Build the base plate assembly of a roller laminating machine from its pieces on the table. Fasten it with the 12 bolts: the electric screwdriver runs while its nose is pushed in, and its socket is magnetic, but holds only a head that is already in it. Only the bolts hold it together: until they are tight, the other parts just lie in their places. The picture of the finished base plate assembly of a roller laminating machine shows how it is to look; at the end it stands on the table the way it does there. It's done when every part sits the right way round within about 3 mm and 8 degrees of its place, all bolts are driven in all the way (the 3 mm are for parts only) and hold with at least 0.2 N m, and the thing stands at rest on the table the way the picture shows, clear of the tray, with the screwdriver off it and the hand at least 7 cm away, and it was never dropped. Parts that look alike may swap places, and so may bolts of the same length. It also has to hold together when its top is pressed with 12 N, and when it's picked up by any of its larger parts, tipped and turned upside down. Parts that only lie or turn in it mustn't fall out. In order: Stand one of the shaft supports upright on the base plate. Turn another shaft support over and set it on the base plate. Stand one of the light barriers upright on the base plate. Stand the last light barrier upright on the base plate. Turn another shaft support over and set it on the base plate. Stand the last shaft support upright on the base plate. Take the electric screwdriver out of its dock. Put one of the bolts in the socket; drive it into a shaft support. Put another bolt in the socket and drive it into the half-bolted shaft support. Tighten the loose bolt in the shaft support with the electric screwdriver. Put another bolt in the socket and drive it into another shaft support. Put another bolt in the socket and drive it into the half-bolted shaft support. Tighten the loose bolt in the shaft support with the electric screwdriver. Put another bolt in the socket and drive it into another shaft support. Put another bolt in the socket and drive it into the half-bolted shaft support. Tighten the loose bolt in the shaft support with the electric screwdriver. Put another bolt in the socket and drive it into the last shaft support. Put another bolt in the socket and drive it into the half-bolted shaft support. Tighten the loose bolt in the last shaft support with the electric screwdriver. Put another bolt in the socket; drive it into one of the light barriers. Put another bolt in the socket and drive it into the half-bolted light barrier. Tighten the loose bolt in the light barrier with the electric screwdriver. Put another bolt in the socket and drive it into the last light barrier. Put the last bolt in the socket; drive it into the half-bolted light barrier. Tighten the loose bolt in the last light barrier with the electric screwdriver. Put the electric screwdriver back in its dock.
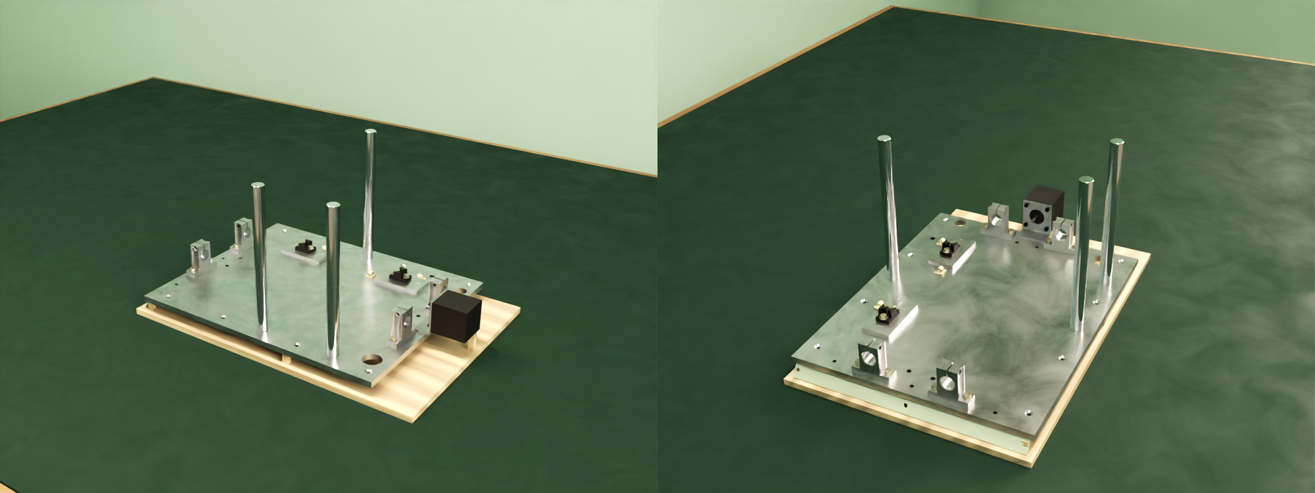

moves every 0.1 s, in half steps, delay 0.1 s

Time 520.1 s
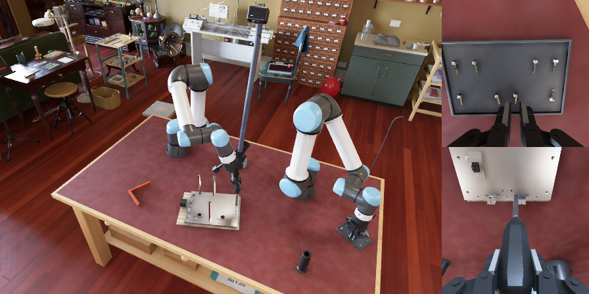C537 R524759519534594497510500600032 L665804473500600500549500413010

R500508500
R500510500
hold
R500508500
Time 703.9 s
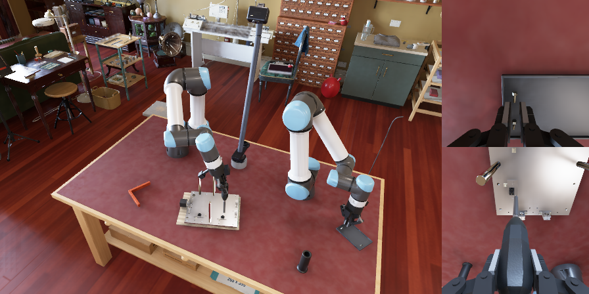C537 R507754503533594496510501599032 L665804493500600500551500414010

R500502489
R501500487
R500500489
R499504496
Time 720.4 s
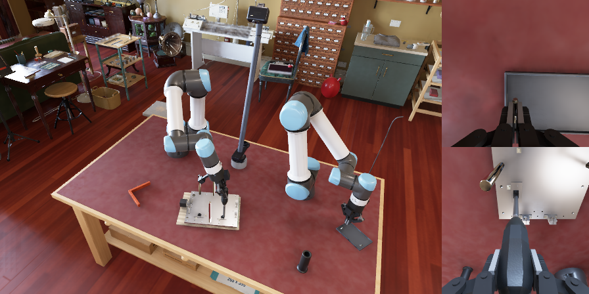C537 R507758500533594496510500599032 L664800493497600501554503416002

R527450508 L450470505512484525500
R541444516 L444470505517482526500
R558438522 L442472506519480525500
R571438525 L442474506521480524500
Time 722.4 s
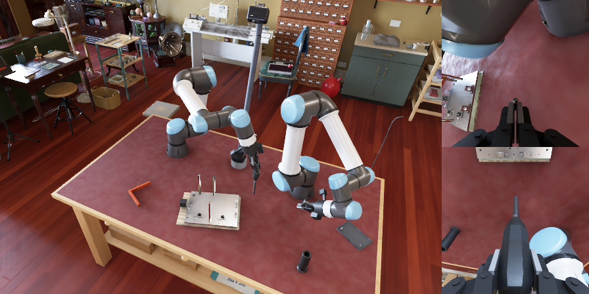C537 R544730514533594496510501599032 L600780500446558561575567502002

L438496506533492491500
L440498507532494489500
L438500506533496487500
L438500506532496487500
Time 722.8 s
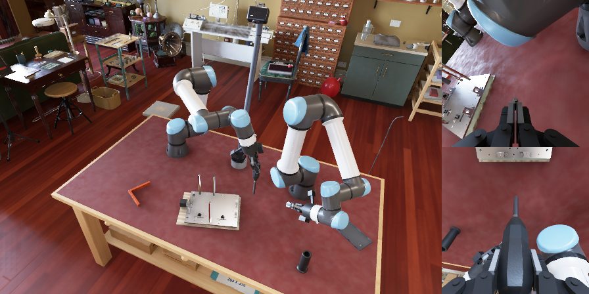C537 R544730514533594496510501599032 L586780501448546572579557521002

L439502505532496487500
L440504507533496485500
L440504507532498483500
L438504506529498482500
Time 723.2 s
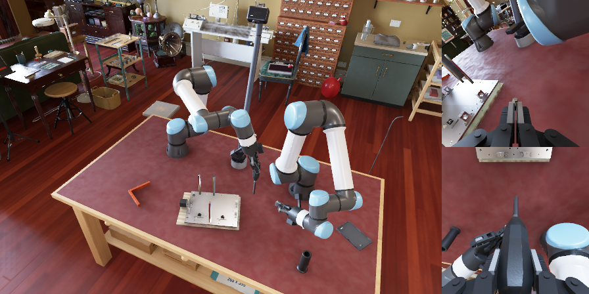C537 R544730514533594496510501599032 L573780503451533580584541535002

L438506506529500482500
L439508505529500480500
L441508504529500480500
L445506507525500481500
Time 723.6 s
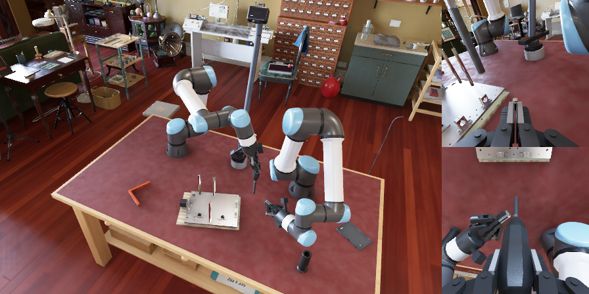C537 R544730514533594496510501599032 L559781504455522587589520541002

L453502512520500485500
L460498518515500490500
L470494521510500494500
L480492521
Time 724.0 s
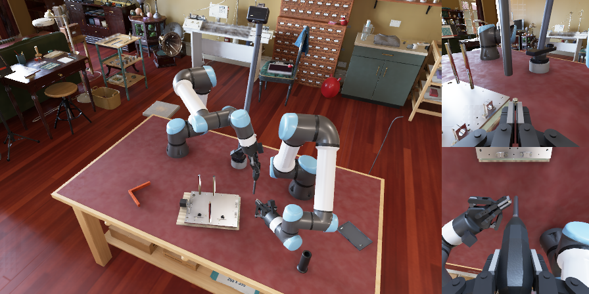C537 R544730514533594496510501599032 L548781507458513590591503542002

L489492520
L493494516
L497496508
L499498503499500498500
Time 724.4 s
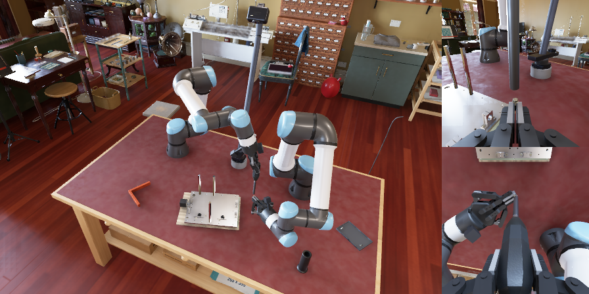C537 R544730514533594496510501599032 L545780511458512590591501542002

hold
hold
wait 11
L500498500
L500492500
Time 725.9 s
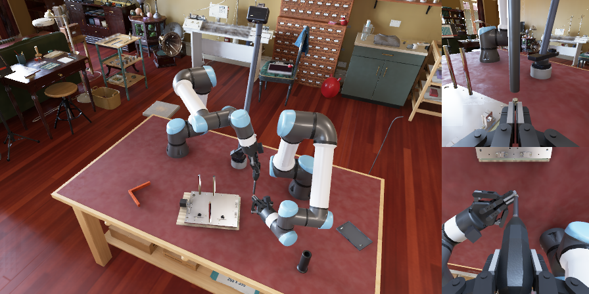C537 R544730514533594496510501599032 L545779512458513590591500542002

L499488498
L499488498
L500490500
L500492500
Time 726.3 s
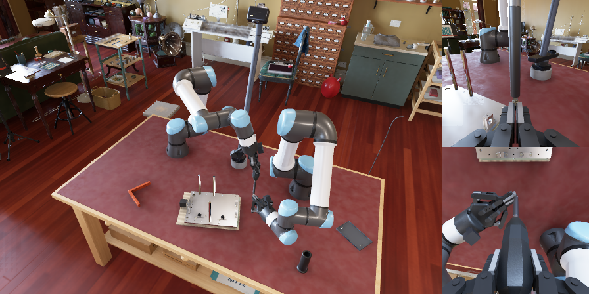C537 R544730514533594496510501599032 L545777511458513590591500542002

L500492500
L500490500
L500488500
L500488500503500501500
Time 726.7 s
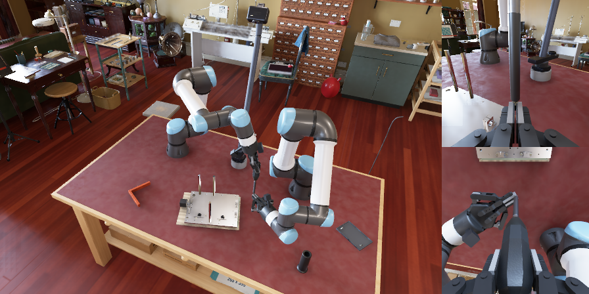C537 R544729514533594496510501599032 L545776511458513590591500542002

R500506500 L501490502
hold
L500496500
L500502500
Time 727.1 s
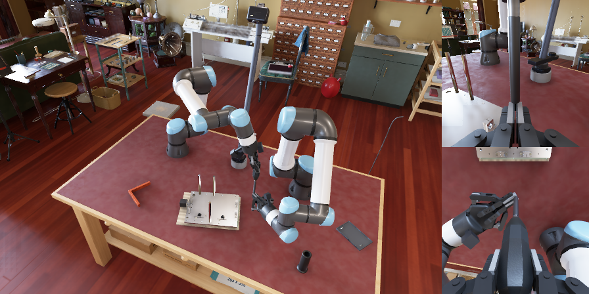C537 R544729514534594496510500600032 L545774512458513590591500542002

L500506500
L500506500
hold
hold
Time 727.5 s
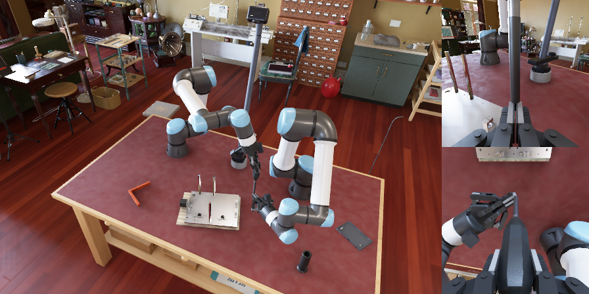C537 R544730514534594496510500599032 L545776511458512590591500542002

L500498500
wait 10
L500498500500500500514
L500498500500500500504
hold
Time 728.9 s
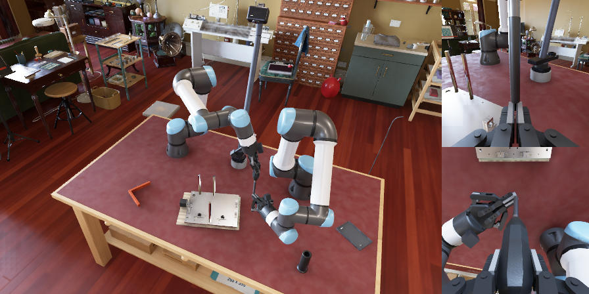C537 R544730514533594496510501599032 L545776511458512590591500542013

L501502497
L502502495
L506502487
L510502481
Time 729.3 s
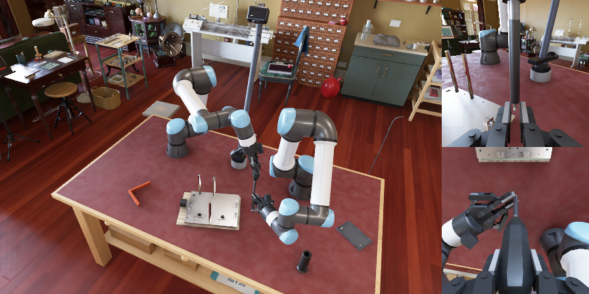C537 R544730514533594496510500599032 L545776511458512590591500542010

R495498498 L518504475497498497500
R485500495 L530504473495496493500
R468506491 L543506472491492489500
R452510489 L554506474485490484500
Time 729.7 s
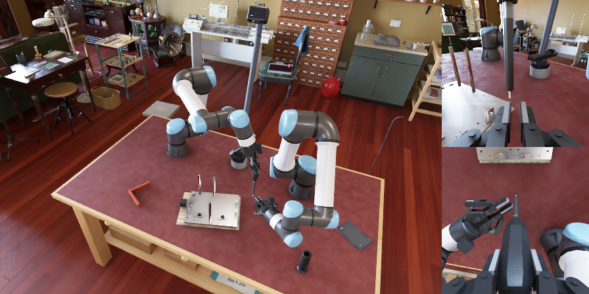C537 R543730513533594496510501599032 L550776506457515589590499543010

R435516483 L562506477483488479500
R421522480 L569508479481484475500
R416528478 L569508479483482474500
R417534477 L569508479483484474500
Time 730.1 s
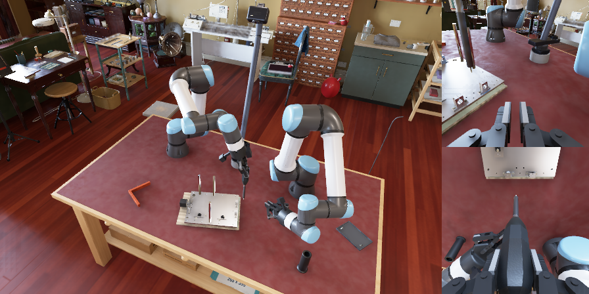C537 R529734510534594496510500599032 L563778500451532581584492554010

R420540478 L572510480483484474500
R425544481 L573510479485482474500
R439544483 L571510478487480473500
R452544489 L571510478486480471500
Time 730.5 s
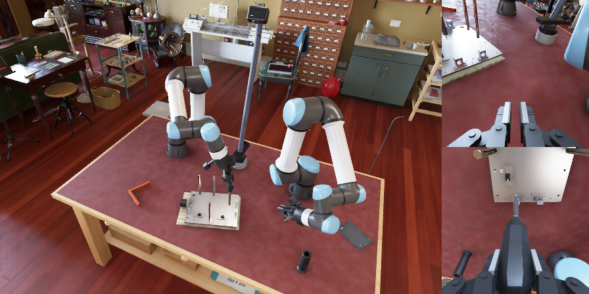C537 R512743505534594496510501600032 L579780495448550569573484566010

R469538493 L571510478487480473500
R485530495 L571512478488478475500
R495518498500500500500 L571512478490478474500
R498510501 L571512478490478474500
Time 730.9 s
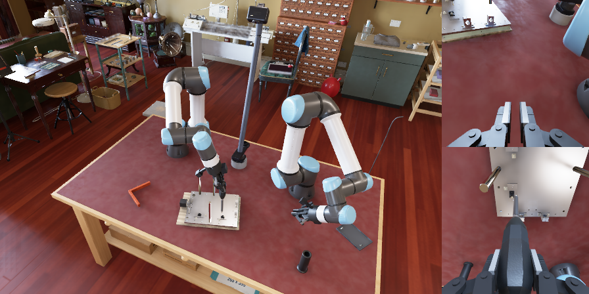C537 R504752503534594496510500600032 L595782490448566555556478580010

L575512476489476472500
R500502500 L573512477491476473500
L573512479491476473500
R500498500 L573514479492476475500
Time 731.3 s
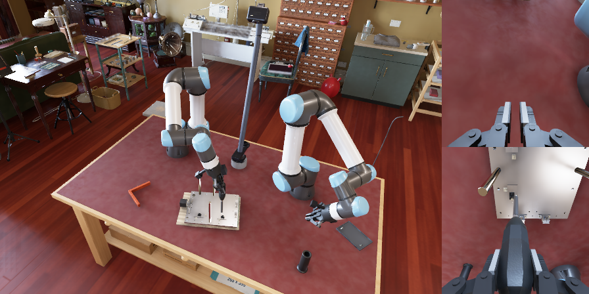C537 R504754503534594496510500600032 L611784485453578541536475590010

L571514478492474475500
L573514477492474475500
L573514477492474475500
L571516478493474477500
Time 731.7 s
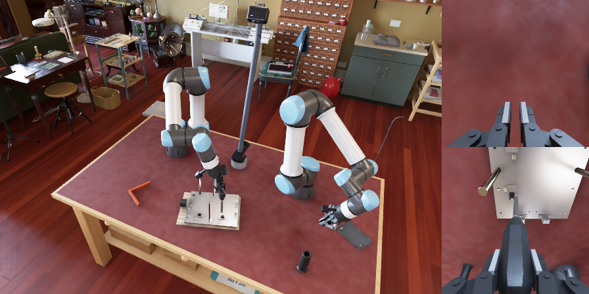C537 R504754503534594496510500600032 L627787480461588527513476596010

L571516478493474477500
L573516477492472475500
L573516477493472477500
L571518478493472477500
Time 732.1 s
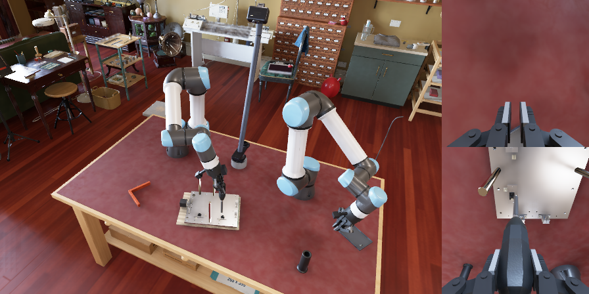C537 R504754503534594496510500600032 L643791475472595515488481597010

L571520478493472477500
L573520477493472477500
L571520478494472479500
L569520479494472479500
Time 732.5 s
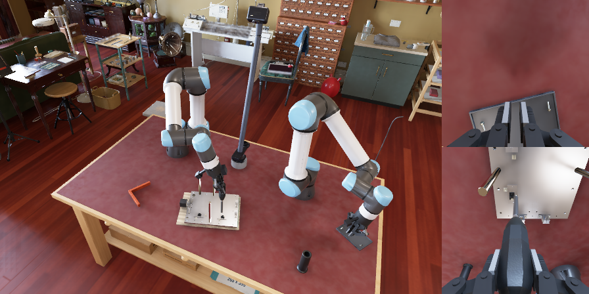C537 R504754503534594496510500600032 L660794471485599506465489593010

L560522482494476481500
L546526486496482484500
L532528489497488488500
L519524493497492493500
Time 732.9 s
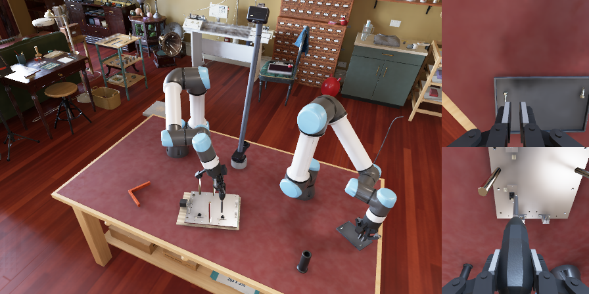C537 R504754503534594496510500600032 L673799467497600501448497585010

L507518497
L502514499
hold
hold
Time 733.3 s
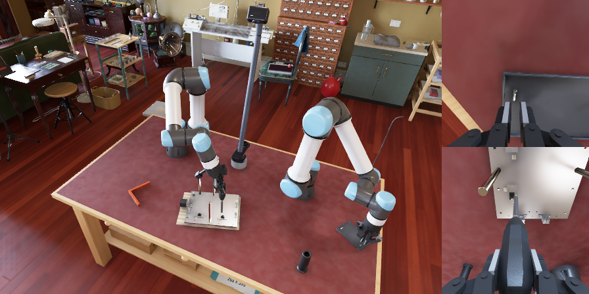C537 R504754503534594496510500600032 L675803466500600500445500583010

hold
hold
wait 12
R498500494
R497502488
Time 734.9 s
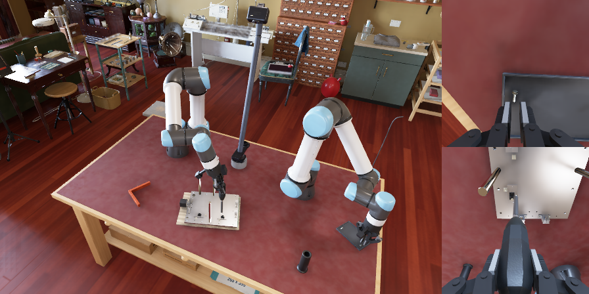C537 R504754503534594496510500600032 L675804466500600500445500583010

R497502486
R498500490
R500500494
R499502498
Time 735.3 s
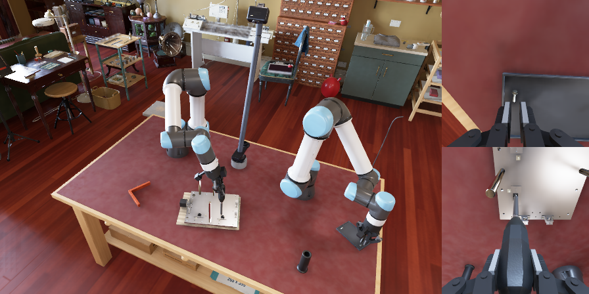C537 R504754500534594496510500600032 L675804466500600500445500583010

R500504500
R500504500
R500504500
R500504500
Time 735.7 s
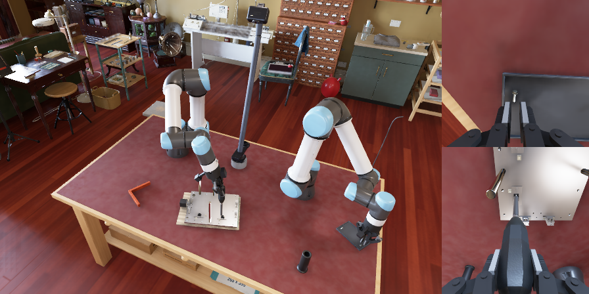C537 R504756500534594496510500600032 L675804466500600500445500583010

R500506500
R500506500
hold
hold
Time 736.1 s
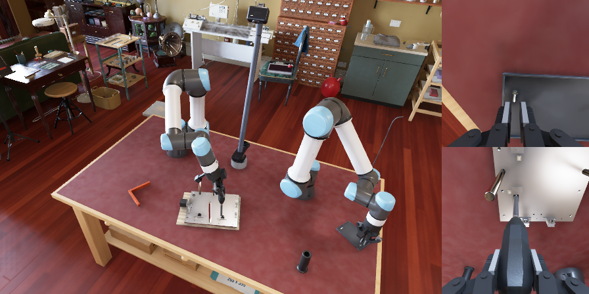C537 R504757500534594496510500600032 L675804466500600500445500583010

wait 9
R499500503
R499502503
R500502500
R499504498
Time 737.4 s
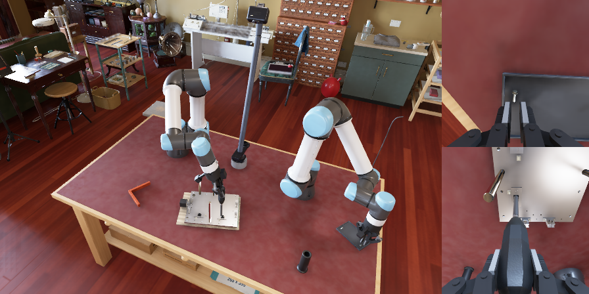C537 R503758500534594496510500600032 L675804466500600500445500583010

R499504498
R499502498
R499500496
R500500500
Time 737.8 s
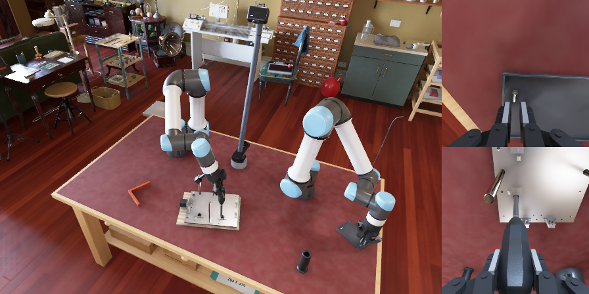C537 R503758500534594497510500600032 L675804466500600500445500583010

R501500504
R500500506
R500500504
R500502500
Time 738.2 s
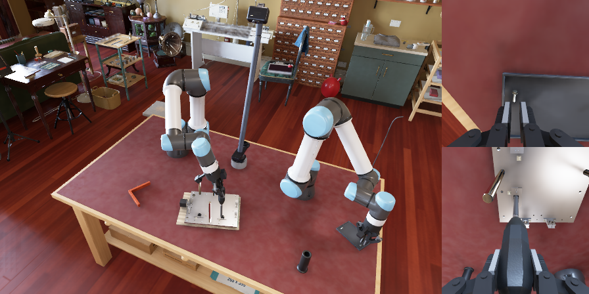C537 R504758501534594496510501600032 L675804466500600500445500583010

R501502497
hold
hold
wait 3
R500506500
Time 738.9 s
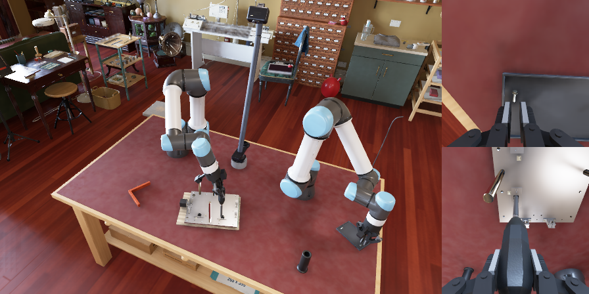C537 R504758500534594496510500600032 L675804466500600500445500583010

R500508500
hold
hold
hold
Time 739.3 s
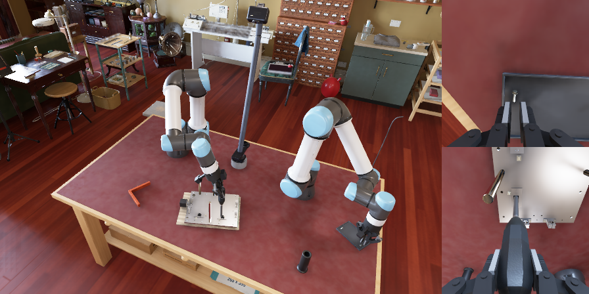C537 R504759500534594496510500600032 L675804466500600500445500583010

hold
R500506500
R500508500
R500510500
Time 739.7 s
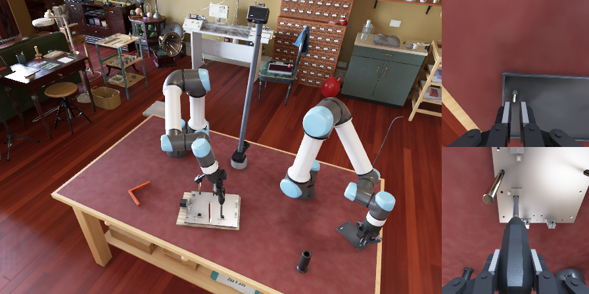C537 R504759500534594496510500600032 L675804466500600500445500583010

hold
R500508500
R500510500
hold
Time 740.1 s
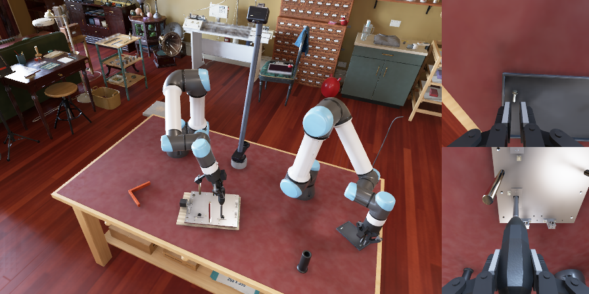C537 R504759500534594496510500600032 L675804466500600500445500583010

R500510500
hold
R500510500
hold
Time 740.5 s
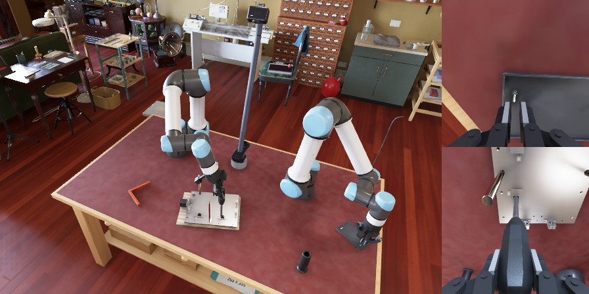C537 R504760500534594496510500600032 L675804466500600500445500583010

R500510500
R500512500
hold
hold
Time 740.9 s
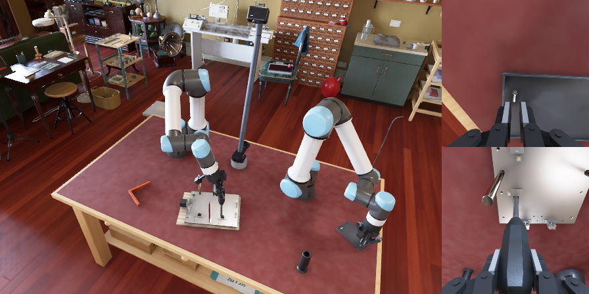C537 R503760500534594496510500600032 L675804466500600500445500583010

hold
hold
L500502500501500497500
L497502499504504494500
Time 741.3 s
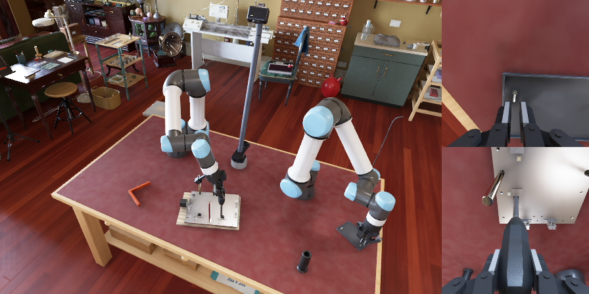C537 R503760500534594496510500600032 L675804466500600500445500583010

L497502499508508488500
L497500497511512480500
L497502497514512477500
L499506496511510480500
